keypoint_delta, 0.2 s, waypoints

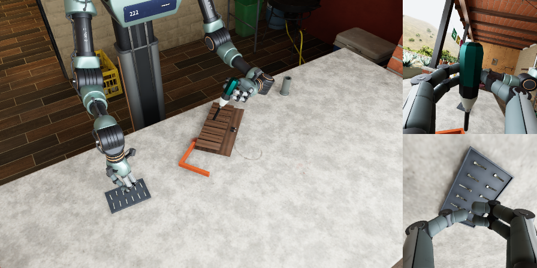R -280 914 652, 0 100 -9, 86 -5 -50, 5, tips 0 -12 129, 12 11 130, -12 11 130. L 105 673 904, -65 -36 -66, -64 -21 74, 27, tips 0 23 145, 12 -21 146, -12 -22 146. Base. Camera 964, 0 70 71, 100 0 0

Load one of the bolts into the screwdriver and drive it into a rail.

R503499502494500502502499497t500500499i500500500m500500500 L503500502509502489490496511t500472488i500523491m500521492 B500489501
